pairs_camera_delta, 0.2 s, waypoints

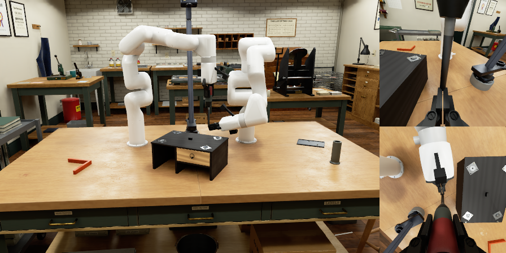R 98 -175 1513, 3 96 27, -47 25 -85, 36. L 124 1 1558, -90 19 39, 32 -34 89, 2. Camera 585, -1 -96 -27

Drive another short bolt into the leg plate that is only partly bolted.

R: position x=-1 y=+0 z=+0 rotation rx=+0.4 ry=+25.8 rz=+7.5 grip=-36 | L: position x=-1 y=-1 z=-1 rotation rx=-3.1 ry=-0.3 rz=+1.0 grip=-2
